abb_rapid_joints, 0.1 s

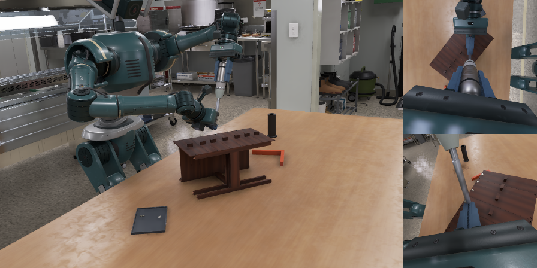R joints 68 49 -79 98 -59 50 -61, 469 -72 201, 1 82 -58, 100 -1 0, 2. L joints 107 27 -91 91 -65 75 -38, 469 7 355, 0 -40 -92, -98 19 -9, 34. Torso joints 410. Base. Camera 1140 -1267 595, -49 82 -29, 86 50 -5
T_ROB_R: MoveAbsJ [67.8,49.3,-79.0,98.1,-59.4,49.6,-60.8], vmax, fine, tool0;
T_ROB_R: g_MoveTo 1.6;
T_ROB_L: MoveAbsJ [106.9,26.9,-91.1,90.9,-64.5,75.1,-38.4], vmax, fine, tool0;
T_ROB_L: g_MoveTo 33.6;
Set_torso [410.4];
Set_base [0.0,0.0,0.0];

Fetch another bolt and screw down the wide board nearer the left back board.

T_ROB_R: MoveAbsJ [67.9,49.4,-78.9,98.2,-59.2,49.7,-60.8], vmax, fine, tool0;
T_ROB_R: g_MoveTo 0.3;
T_ROB_L: MoveAbsJ [105.3,27.1,-88.5,91.4,-66.4,76.5,-62.3], vmax, fine, tool0;
T_ROB_L: g_MoveTo 0.0;
Set_torso [408.9];
Set_base [0.0,0.2,0.0];
